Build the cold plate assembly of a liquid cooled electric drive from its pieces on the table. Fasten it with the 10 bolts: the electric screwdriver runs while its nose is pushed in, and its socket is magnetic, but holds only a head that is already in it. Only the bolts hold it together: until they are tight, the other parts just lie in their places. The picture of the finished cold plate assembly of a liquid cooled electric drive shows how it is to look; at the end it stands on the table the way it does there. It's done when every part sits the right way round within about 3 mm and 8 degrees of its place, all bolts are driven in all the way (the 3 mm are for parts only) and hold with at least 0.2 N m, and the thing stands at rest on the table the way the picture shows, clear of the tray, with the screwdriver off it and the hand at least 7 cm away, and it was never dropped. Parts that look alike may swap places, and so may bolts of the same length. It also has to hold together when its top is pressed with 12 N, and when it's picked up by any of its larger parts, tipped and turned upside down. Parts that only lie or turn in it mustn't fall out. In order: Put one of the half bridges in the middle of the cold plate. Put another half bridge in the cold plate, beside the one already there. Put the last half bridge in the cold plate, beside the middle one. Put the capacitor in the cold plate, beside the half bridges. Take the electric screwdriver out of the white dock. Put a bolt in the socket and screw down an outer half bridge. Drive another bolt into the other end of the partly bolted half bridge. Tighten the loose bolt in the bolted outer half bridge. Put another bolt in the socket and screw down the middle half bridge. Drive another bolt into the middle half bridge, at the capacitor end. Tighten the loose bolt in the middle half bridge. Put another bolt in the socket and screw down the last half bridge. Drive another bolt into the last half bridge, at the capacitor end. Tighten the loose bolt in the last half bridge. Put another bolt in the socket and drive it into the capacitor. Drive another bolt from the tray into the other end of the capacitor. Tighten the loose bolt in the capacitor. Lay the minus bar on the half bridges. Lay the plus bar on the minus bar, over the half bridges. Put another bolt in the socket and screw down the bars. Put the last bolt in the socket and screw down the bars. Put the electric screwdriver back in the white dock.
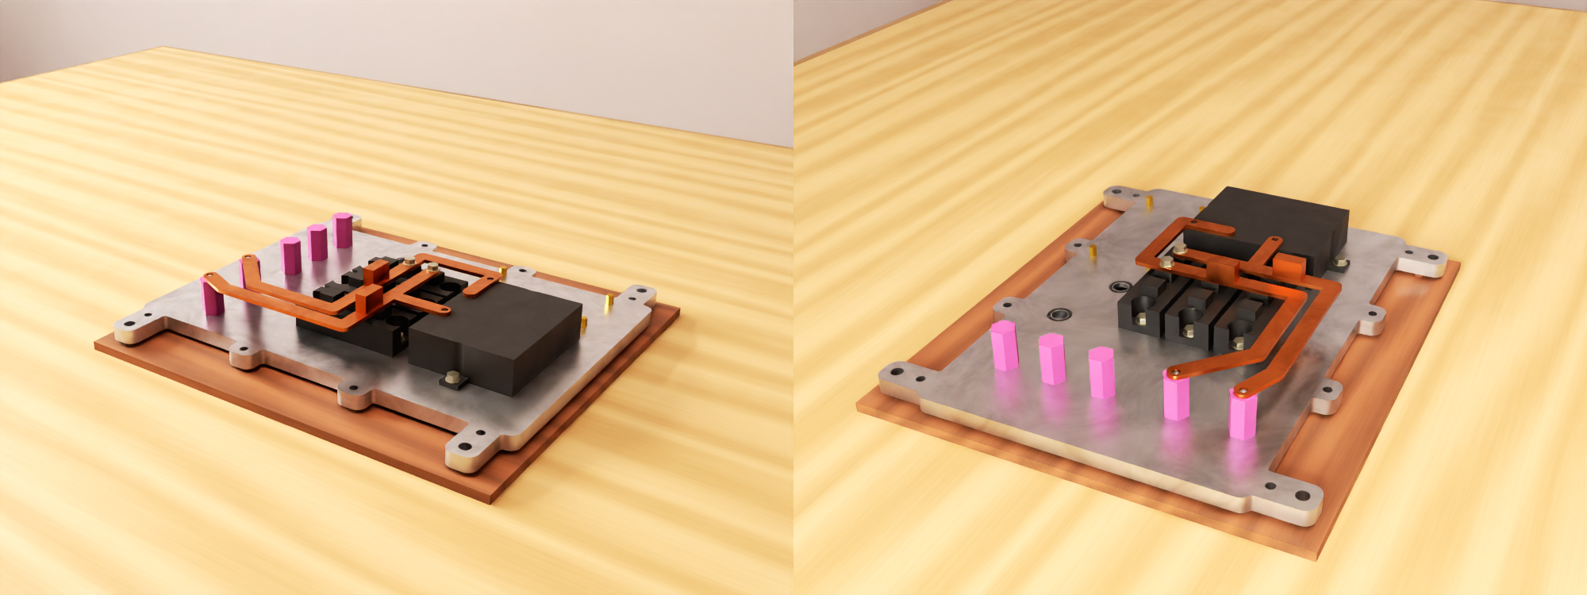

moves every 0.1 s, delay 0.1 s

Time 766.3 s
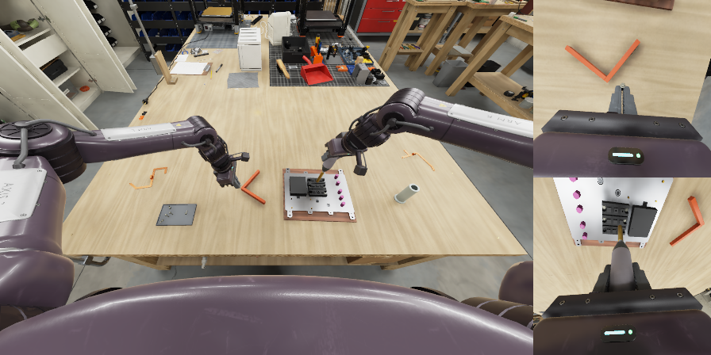C555 R552624356477590538404484479036e619545277 L472655347524597500500500400003e405556300 E500555

R440493491504489522500
R437494489505488523500
R436495488505489524500e497515506
R440495488504490523500
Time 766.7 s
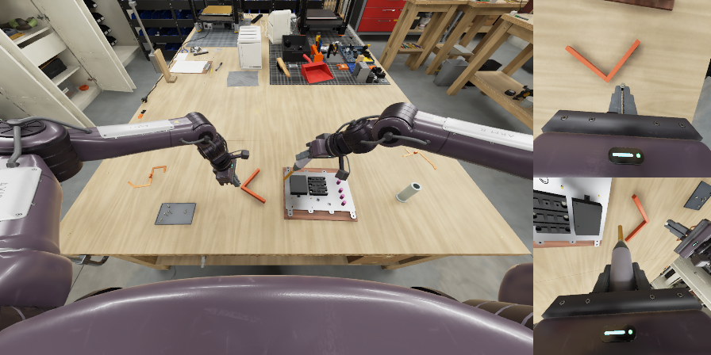C555 R525620353442573536419455462036e619549277 L472653347524597500500500400003e405555300 E500555

R445495489504490520500
R456499492504493516500
R466502494503495511500
R478505495502497506500e490509511
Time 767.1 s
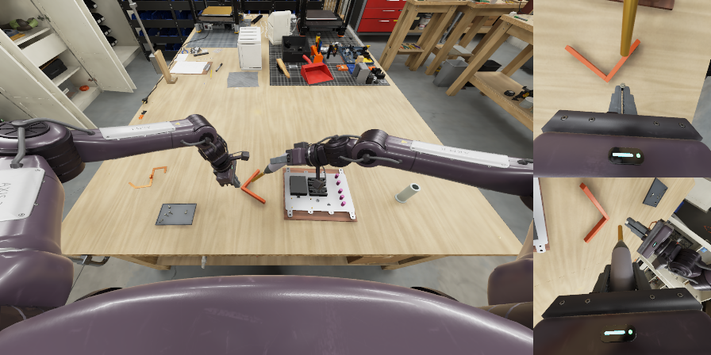C555 R505621349423555532437440451036e615557281 L472654347524597500500500400003e405556300 E500555

R487506497501499503500
R494504498
R498501499
hold
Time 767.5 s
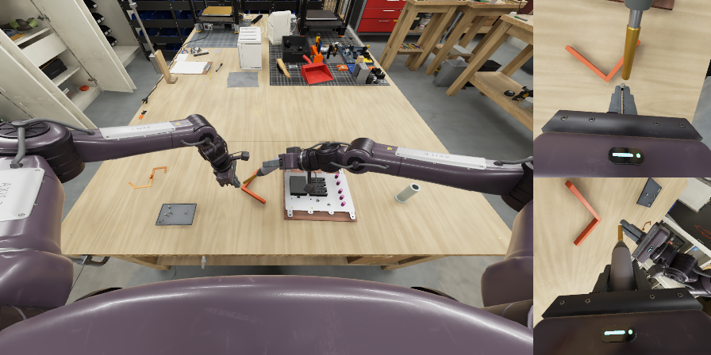C555 R502623349421553532439439450036e613559284 L472654347524597500500500400003e405556300 E500555

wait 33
L501499499
L502498499
L503497498
L505495498
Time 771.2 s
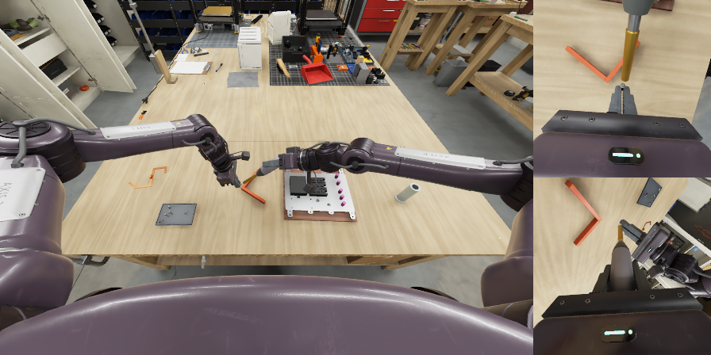C555 R501623349421553532439439450036e613559284 L473654347524597500500500400003e406556300 E500555

L506495498
R500498498 L505495498
L503496498
L501497499
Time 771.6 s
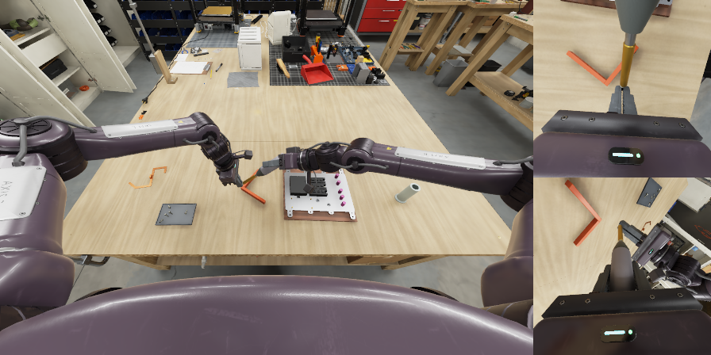C555 R501623349421553532439439450036e613559283 L475652346524597500500500400003e406555300 E500555

L500498499
L500498499
hold
L501498498
hold
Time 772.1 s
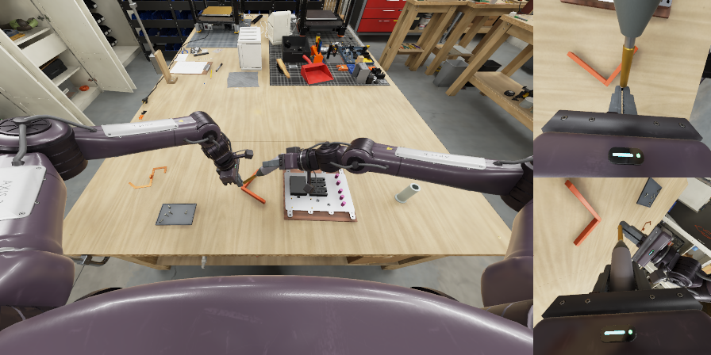C555 R502623349421553532439439450036e613559283 L475652346523597500500500400003e407555301 E500555

L500498498
L499497499
L500497501
hold
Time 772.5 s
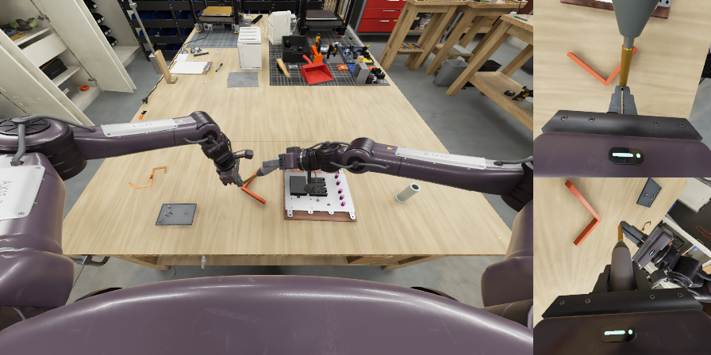C555 R502623349421553532439439450036e613559283 L475651346523597500500500400003e407555301 E500555

L502499499
L502500498
L502499497
L501497497
